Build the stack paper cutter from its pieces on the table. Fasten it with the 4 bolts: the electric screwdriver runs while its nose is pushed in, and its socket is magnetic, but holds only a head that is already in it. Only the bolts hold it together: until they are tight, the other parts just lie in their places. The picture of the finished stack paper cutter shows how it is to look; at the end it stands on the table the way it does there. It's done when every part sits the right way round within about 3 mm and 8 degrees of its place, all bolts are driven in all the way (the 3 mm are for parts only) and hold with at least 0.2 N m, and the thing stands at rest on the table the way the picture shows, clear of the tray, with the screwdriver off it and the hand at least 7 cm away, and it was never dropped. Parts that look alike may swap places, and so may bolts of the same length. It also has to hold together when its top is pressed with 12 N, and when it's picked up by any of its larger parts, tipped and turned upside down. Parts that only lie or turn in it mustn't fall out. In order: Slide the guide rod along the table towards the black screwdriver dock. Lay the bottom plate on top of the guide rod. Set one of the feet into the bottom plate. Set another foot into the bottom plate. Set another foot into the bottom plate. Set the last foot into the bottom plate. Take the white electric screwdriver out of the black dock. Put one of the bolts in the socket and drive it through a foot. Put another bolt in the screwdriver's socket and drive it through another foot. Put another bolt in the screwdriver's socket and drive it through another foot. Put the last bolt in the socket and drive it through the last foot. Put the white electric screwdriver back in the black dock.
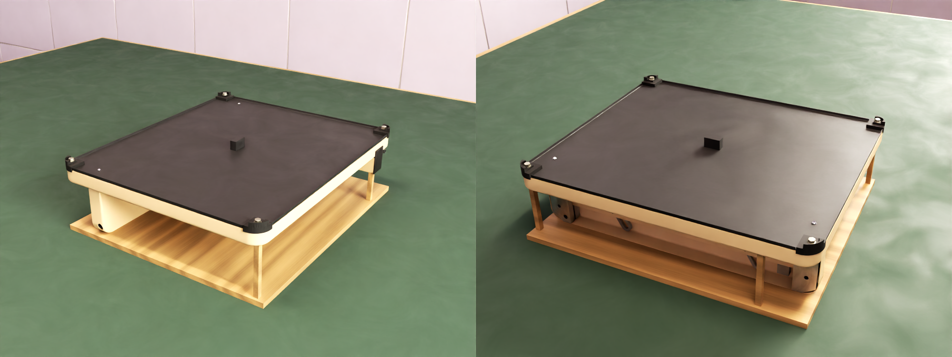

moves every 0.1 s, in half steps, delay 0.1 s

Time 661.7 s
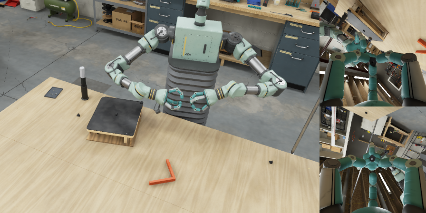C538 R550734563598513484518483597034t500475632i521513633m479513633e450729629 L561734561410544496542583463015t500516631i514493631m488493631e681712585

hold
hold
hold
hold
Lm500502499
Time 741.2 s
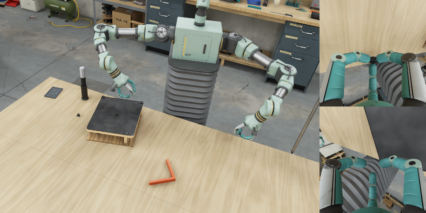C538 R486746588566574487470542586033t500476632i521512633m479512633e428690663 L624758536453587514413456476016t500517632i513493632m486492632e689693587

R619474447562554447500 L376452555475554547500m507506493
R620476449564550448500 L373454554473554547500
R620478449568546447500 L373454554471552547500
R618476450571542448500 L376454555467550548500e476530487
R618474450573538449500 L376452555465546549500m507506494
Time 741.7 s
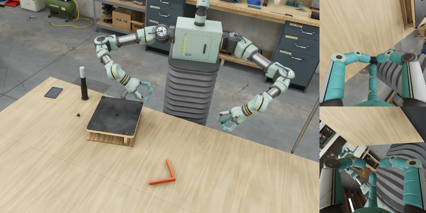C538 R509741578584553489510505599033t500475632i521512633m479512633e432704650 L600750546435573519428432515016t500517632i513493632m486492631e687698585

R617474453576534450500 L378450556464544550500
R620474454577530451500 L378450556462542551500
R620474454579526451500 L379452558460540552500
R620476455579522452500 L384456558459536550500
R618480459576516454500 L391458555462532546500
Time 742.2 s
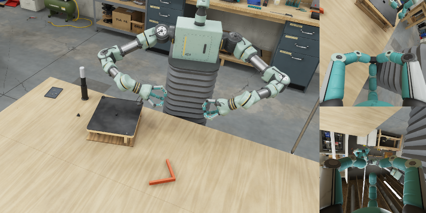C538 R531736569596528492521451585033t500475632i521512633m479512633e441718635 L576741556420555524461422550016t500517632i513493632m486492631e681706583

R611486464566512461500 L405462548464526541500
R592488475547506472500 L423466538471520533500
R571492487530504484500 L445474528480514524500
R544494495 L466482518
hold
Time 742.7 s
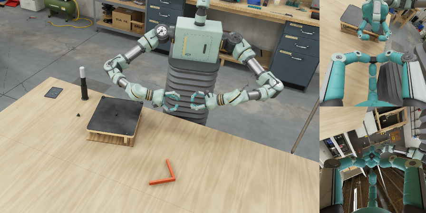C538 R548734564599513494514424564033t500475632i521512633m479512633e450726626 L562735562413542526485427567016t500517632i513493632m486492631e675713581

L494494505497500503500
L497496503t500496498
hold
Lm507507494
hold
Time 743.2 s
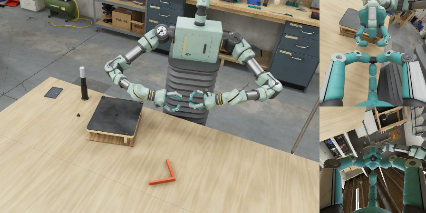C538 R549734564599513494514424563033t500475632i521512633m479512633e450727625 L561734563413541526486428568015t500517631i513493632m486492631e674713581

hold
Li498501499
hold
hold
hold
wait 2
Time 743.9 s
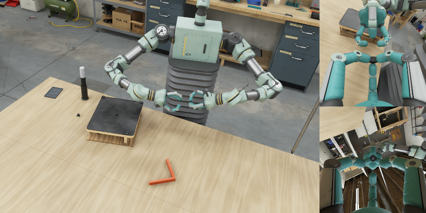C538 R549734564599513494514424563033t500475632i521512633m479512633e450727625 L561734563413541526486428568015t500517631i513494632m487492631e674714581

hold
hold
hold
hold
hold
Lm506506494
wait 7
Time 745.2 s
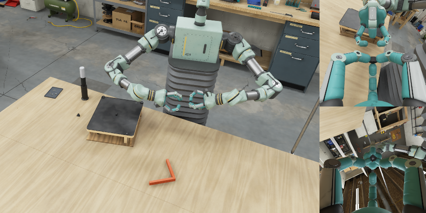C538 R549734564599513494514424563033t500475632i521512633m479512633e450727625 L561734563413541526486428568015t500517631i513494632m487492631e674714581

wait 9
Lt500497499
hold
hold
hold
hold
hold
hold
hold
R510496502497500499500
R524496500497502499500
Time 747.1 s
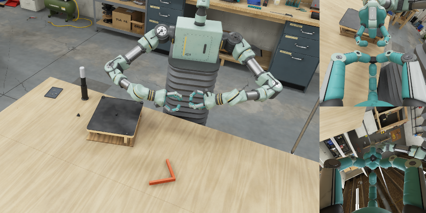C538 R549734564599513494514424563033t500475632i521512633m479512633e450727625 L561734563413541526486428568015t500517632i513494632m487492631e674714581

R539494499495502498500
R552494498495504498500
R558496497493504499500
R558496497
R549496497496502500500
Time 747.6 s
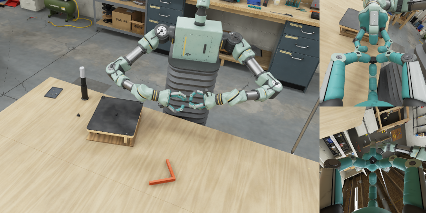C538 R557733563599511491514426565033t500475632i521512633m479512633e454729622 L561734563413541526486428568015t500517632i513494632m487492631e674714581

R539496498 Li497501498
R526496499 Lm505507495
hold
hold
Rt500502501i498499500m502499500 Lm506506495
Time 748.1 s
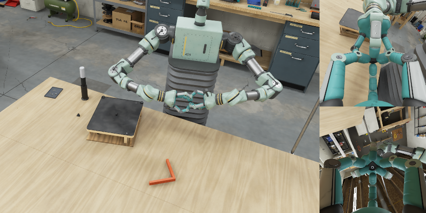C538 R563733562599511491514427566033t500475632i521512633m479512633e457730619 L561734563413541526486428568015t500517632i513494631m486493631e674713581

Rt500505501i495497500m505497500
Rt500505500 Lt500496498
Rt500505500i495497500m505497500
Rt500504500i495497500m505497500
Ri495497500m505497500 Li498500499
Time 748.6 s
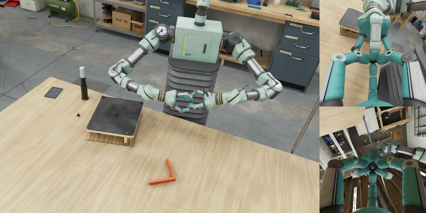C538 R563733562599511491515427566022t500481633i516509633m484509633e457730619 L561734563413541526486428568015t500517631i512494631m486493631e674713581

Rt500504499i495497499m505497499
Rt500505499i494497499m505497499 Lt500497499
Rt500505499i498499499m505497500
Rt500505499m501500499
Rt500506499
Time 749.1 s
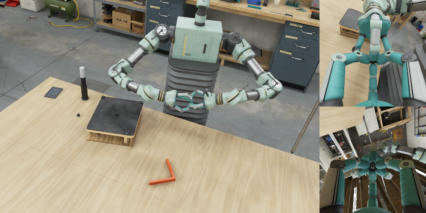C538 R563733562599511491515427566015t500484634i514508634m488507634e457730619 L561734563413541526486428568014t500517631i512494631m486493632e674713581

Li499500500m506506494
Rt500502498i497498498m502498498
Rt500503497i494496496m506496497
Rt500505496i491495494m508495495
Rt500507495i490495493m509495494
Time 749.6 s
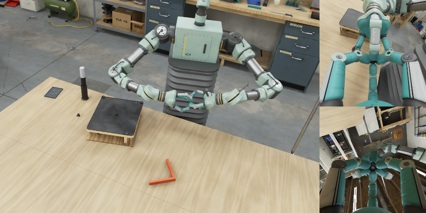C538 R563733562599511491515427566014t500485634i514508634m488507633e457730619 L561734563413541526486428568014t500517631i513495630m486493631e674713581

Ri491496494m508495495
Li498498501
hold
hold
hold
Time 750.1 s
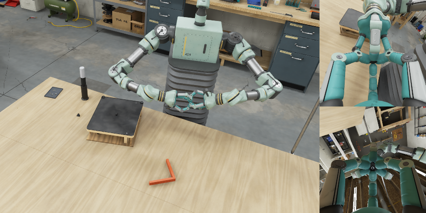C538 R563733562599511491515427566013t500485633i513507633m489507633e457730619 L561734563413541526486428568014t500517631i513495631m486493631e674713581

Rt500505497i494498496m505496496
R501498502t500501499i498499499m502499499
Rt500499500i501500500m499500500
Rt500498500i502501500m498501500
R503498503t500497500i503502500m497502500
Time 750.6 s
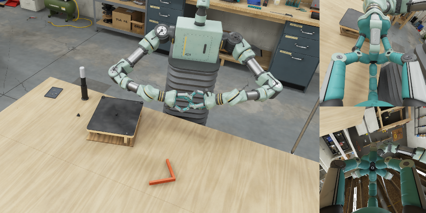C538 R563733562599511491515427566016t500483634i515507633m488507633e457730619 L561734563413541526486428568015t500517631i513494631m486493631e674713581

Rt500496500i504502500m495503500 Lt500496498
Rt500506499i495498499m504497500
Rm505497499
Rt500506499i494498499m505497499
Rt500501499i499500499m501499499 Lt500497498
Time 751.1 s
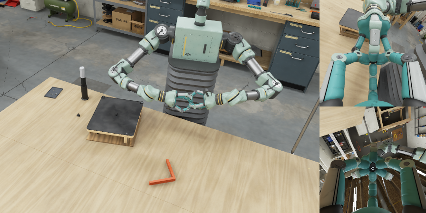C538 R563733562599511491515427566014t500484634i514507634m488507633e457730619 L561734563413541526486428568014t500517631i513494631m486493631e674713581

Rt500503497i496498497m504498497 Lt500497499m507506494
Rt500505496i493497495m507496495
Rt500507495i492496494m509495494 Li498499499
R501496502t500506496i492496495m508496495
hold
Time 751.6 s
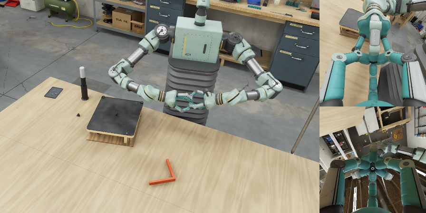C538 R563733562599511491514427566013t500485632i513506632m488507633e457730619 L561734563413541526486428568014t500516631i513495631m486493631e674713581

Rt500506497
Ri493498496
hold
Rm508495495
hold
Li497498500
Rm508495494
hold
Ri492498496
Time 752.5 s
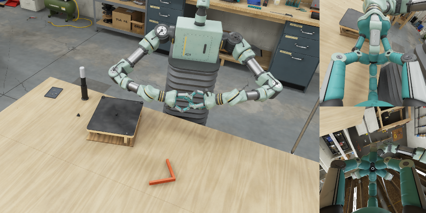C538 R563733562599511491514427566013t500485633i513506632m488507633e457730619 L561734563412541526486428568014t500516631i513495631m486493631e674713581

hold
hold
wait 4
Li497497499
hold
hold
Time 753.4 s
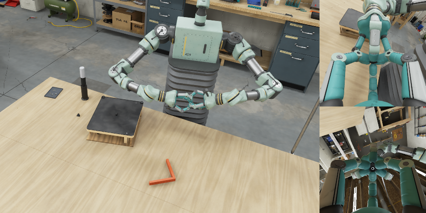C538 R563733562599511491514427566013t500485633i513506632m488507633e457730619 L561734563412541526486428568014t500516631i513495631m486493631e674713581

hold
hold
Rt500505497
Ri492499496
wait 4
Lt500498499
hold
hold
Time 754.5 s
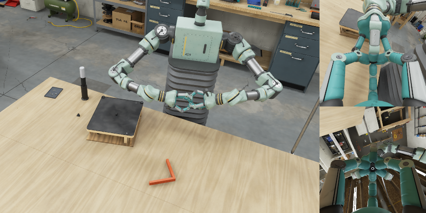C538 R563733562599511491514427566013t500485633i513507632m488506633e457730619 L561734563413541526486428568014t500516631i513494631m486493631e674713581

hold
hold
Rm508494493
hold
hold
hold
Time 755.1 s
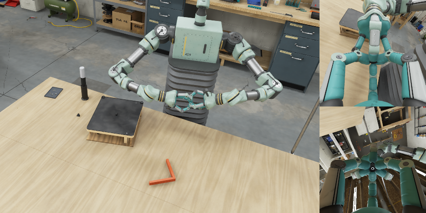C538 R563733562599511491514427566013t500485633i513507632m488506633e457730619 L561734563413541526486428568014t500516631i513494631m486493631e674713581

Li498498500m505504496
Lt500499500i499499500m502501499
Lt500501500i501500500m499500500
Lt500503500i502499500m498499500
Lt500504500i503498500m496498500
Rt500505498 Lt500505501i505496500m495497500
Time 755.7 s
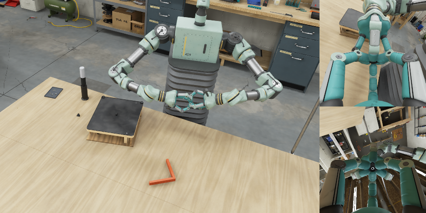C538 R563733562599511491514427566013t500485632i513507632m488506633e457730619 L561734563413541526486428568018t500519631i514495631m485492631e674713581

Lt500507502i508493501m495496500
Rm509495493 Lt500507503i508492502m496497501
Lt500504501i507492502
Rm509496493 Lt500501500i502497501m498499501
R496498502 L503496501t500499500i499500501
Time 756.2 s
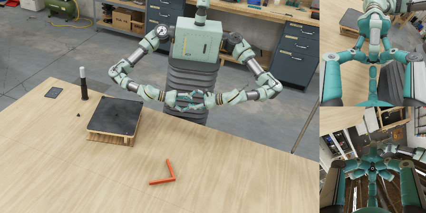C538 R563733562599511491514427566012t500486633i512507632m488506633e457730619 L561735563413541526486428568035t500526633i523486632m479489632e674714581

R483496501501500502500 L513492499
R465496501503500505500i494497496 L526486495499500498500t500499500m500499500
R448496497509498516500 L544482491497500493500i499501500
R435500493515496528500 L557480489496500486500
R422504483523496540500m510495493 L569482492494500477500
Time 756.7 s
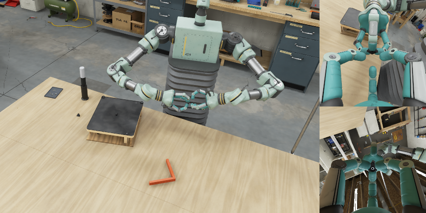C538 R557733562598517492519425564012t500486633i512507632m488506633e453725620 L566733561414544525484429568033t500525633i521488633m479488632e678711582

R414510476527496549500 L577488495491500471500
R409518469529498553500 L588496499490500465500
R407524466530498556500 L596506502489500461500
R408526463529500557500 L600512502488500459500e544434519
R409526460529502557500 L605516502487500458500
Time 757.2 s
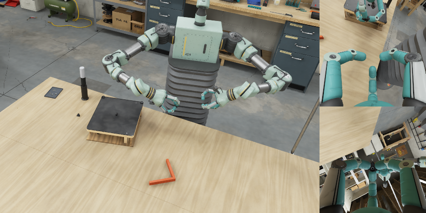C538 R540738556587549500542425551012t500486633i512507632m488506633e448708614 L583733561425563522470438573033t500525633i521488633m479488632e686699585

R411524460527504558500 L605518502487500458500
R412524457527506558500 L605518504489502457500
R412522457525506559500 L603520503489502457500
R413524459523508560500 L601520500489500457500
R411526460521508561500 L599522500487500458500
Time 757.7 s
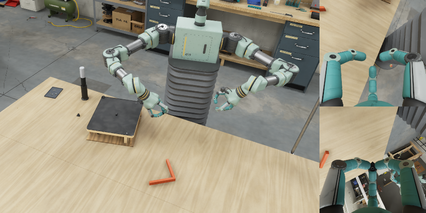C538 R523744548563577508570438537012t500486633i512507632m488506632e451695605 L603738561445582517455455577033t500525633i521488633m479488632e693690590

R412526461520510561500 L598520499487500458500
R414526462520510561500 L598518499487500458500
R417524463517510560500 L598514497487500458500
R417524463515512561500 L600516498488500459500
R417524463513512562500 L600518498488500459500
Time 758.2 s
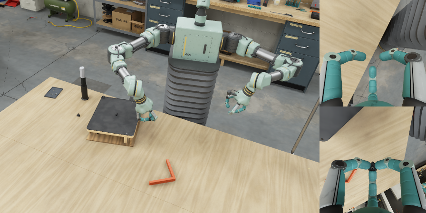C538 R506750541531594516590466526012t500486633i512507632m488506632e460685596 L622742560469595509445475580033t500525633i521488633m479488632e698684595

R415524464511512563500 L598518501489500461500
R419524467509512562500m509496493 L591516502489500461500
R427528470506512557500 L580512503490500465500
R437530474504510551500 L570512503493500470500
R454532482502508539500 L554510502494500477500
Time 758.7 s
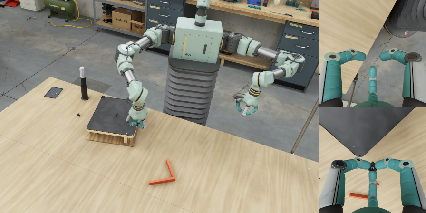C538 R490756534495598521599501517012t500486633i513507632m488506632e472681587 L640746559492600503442493581033t500525633i521488633m479488632e701681599

R468530488500504529500 L538508502494500483500
R482520495 L523504503
L512500501
hold
hold
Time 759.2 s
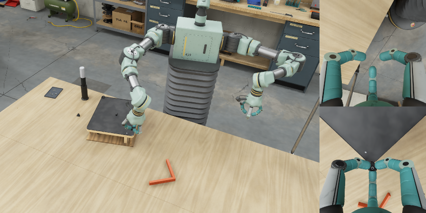C538 R486760532483596522598514515012t500486633i513507632m488506632e476683585 L645747559500600500441500581033t500525633i521488633m479488632e702680600

hold
hold
Ri493498496
hold
hold
R499498503
hold
hold
hold
hold
hold
hold
Rm509496494
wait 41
Rt500503498
Rm509497494
hold
hold
hold
hold
hold
R499500503i493499496m508497495
R500510500499502503500t500502499i495500497m507498496
R501522497496502506500t500501499i496500498m506498497
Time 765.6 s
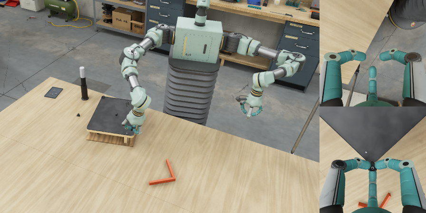C538 R486761532483596521598514515012t500486633i512507632m488507632e476683584 L645747559500600500441500581033t500525633i521488633m479488632e702680600

R500536496493502508500m505499497
R499544494493500510500i497500499m504499498
R500544496494500507500
R499536498t500500499i498500499m503499498
R496522502
